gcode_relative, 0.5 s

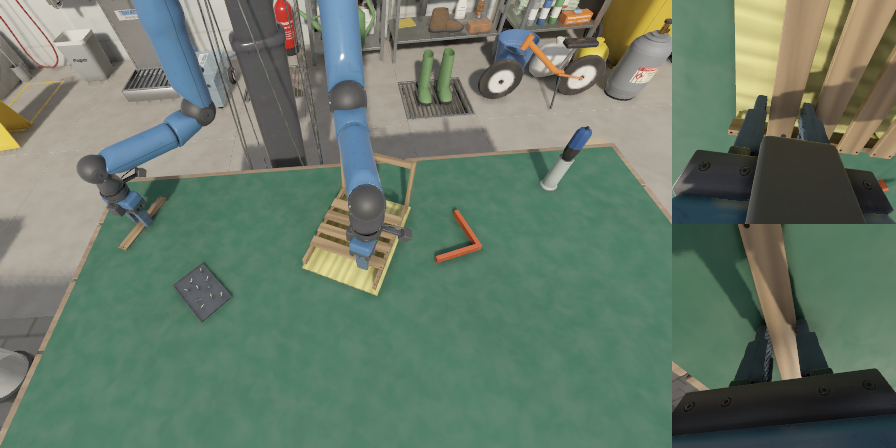R 263 -486 13, 0 0 -100, 54 84 0, 29. L 615 134 59, 0 1 -100, -78 62 0, 38. Base. Camera 1011 0 802, -57 9 -81, 25 97 -6

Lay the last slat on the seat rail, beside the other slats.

T1 G91 G1 X8.4 Y16.9 Z44.3 A2.3 B0.0 C1.1 S0.0
T2 G91 G1 X-2.5 Y-3.0 Z42.1 A-1.0 B-0.1 C-0.5 S46.1
